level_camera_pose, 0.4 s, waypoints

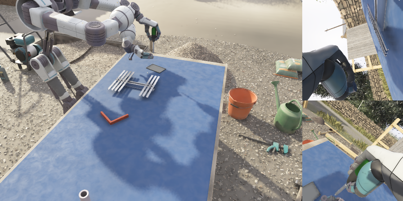R 28 650 1691, 18 98 -8, 96 -19 -19, 21, tips 21 36 154, 33 77 155, 9 78 154. L 34 806 1688, 98 18 -5, -1 28 96, 0, tips 24 -51 133, 28 -64 135, 9 -54 83. Base. Camera 968, 1 59 81, 100 -2 0
R507662673518598492596481481021t500500500i500500500m500500500 L508701672598518495499528596000t500500500i500500500m500500500 B500500500

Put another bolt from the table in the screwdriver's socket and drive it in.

R507659670518598492596481481006t502526492i498487496m499488495 Lt502490494i502508495m500500501
